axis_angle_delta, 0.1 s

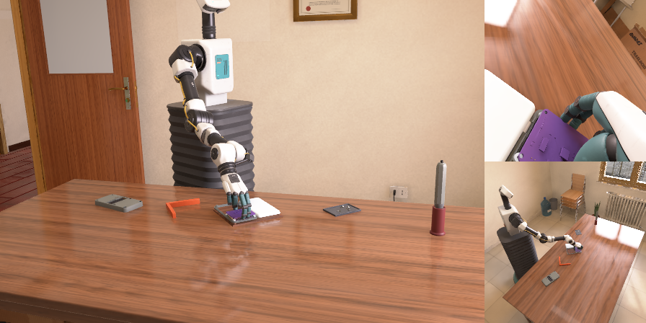R 599 -448 32, 4 -3 -100, 93 -36 4, 68, tips 15 5 124, 24 87 125, 6 87 125, -10 42 57, -22 41 52. Base. Camera 1805 -1649 653, -68 69 -25, 72 70 -4

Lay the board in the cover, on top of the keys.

position: 0.0 0.0 -0.2; gripper: 5.3; thumb: 0.0 0.8 0.0; index: -0.1 -0.3 0.0; middle: 0.0 -0.4 -0.1; ring: 0.0 -0.1 0.0; little: 0.1 -0.1 0.1
base: 0.0 0.0 0.0
